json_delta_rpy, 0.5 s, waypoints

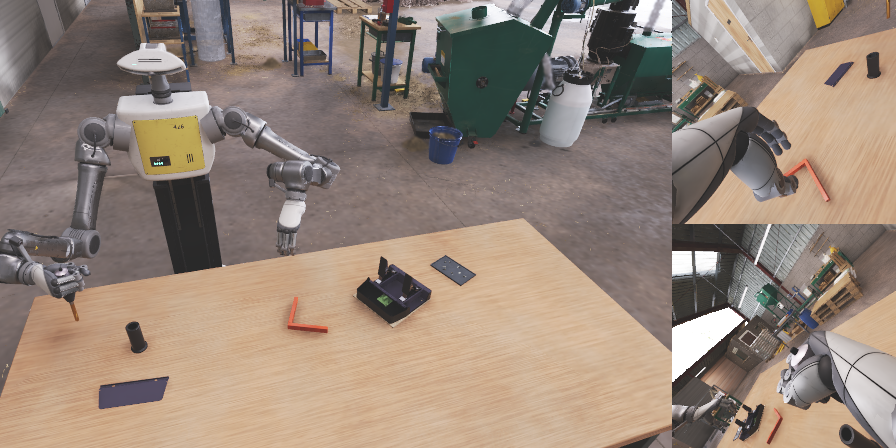R 659 -223 1073, -15 99 -5, 99 15 0, 0, tips 22 61 116, 21 38 77, 6 37 76, -10 33 71. L 616 318 1019, 0 0 -100, -90 44 0, 40, tips 14 -22 134, 25 -78 135, 7 -78 135, -12 -80 131. Base. Camera 1692 114 1892, -77 26 -58, 30 95 4

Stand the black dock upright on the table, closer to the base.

{"right": {"rotation": {"roll": 0.3, "pitch": 0.1, "yaw": 0.4}, "thumb": {"thumb_x": 1.3, "thumb_y": 7.6, "thumb_z": -4.4}, "index": {"index_x": 0.0, "index_y": 9.1, "index_z": -17.0}, "middle": {"middle_x": 0.2, "middle_y": 9.3, "middle_z": -12.9}, "ring": {"ring_x": 0.0, "ring_y": 9.8, "ring_z": -15.4}}, "left": {"rotation": {"roll": -0.2, "pitch": -0.1, "yaw": 0.6}, "grip": 0.39, "thumb": {"thumb_x": -0.2, "thumb_y": -0.1, "thumb_z": 0.0}}, "base": {"forward": -0.2, "left": -73.0, "turn_left": -0.1}}
